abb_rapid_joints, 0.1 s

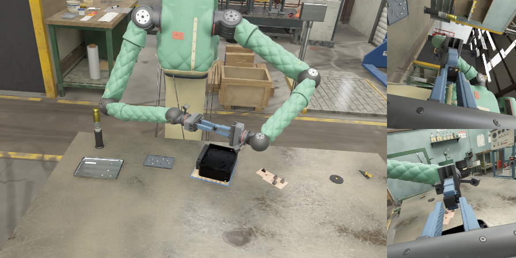R joints 22 23 -52 114 -130 17 -16, 646 170 229, 44 90 0, 90 -44 -1, 29. L joints 57 55 -82 93 164 -75 -19, 660 199 231, -42 -91 0, 1 0 100, 17. Torso joints 796. Base. Camera 2036 102 1041, -86 -1 -51, -4 100 5
T_ROB_R: MoveAbsJ [21.6,23.2,-52.2,113.5,-130.2,17.0,-16.3], vmax, fine, tool0;
T_ROB_R: g_MoveTo 28.5;
T_ROB_L: MoveAbsJ [56.9,54.9,-81.9,93.4,164.1,-75.3,-18.5], vmax, fine, tool0;
T_ROB_L: g_MoveTo 17.4;
Set_torso [795.6];
Set_base [0.0,0.0,0.0];

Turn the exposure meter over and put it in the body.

T_ROB_R: MoveAbsJ [21.6,22.8,-52.0,113.5,-130.4,17.3,-16.3], vmax, fine, tool0;
T_ROB_L: g_MoveTo 0.1;
Set_base [0.0,-0.1,0.0];
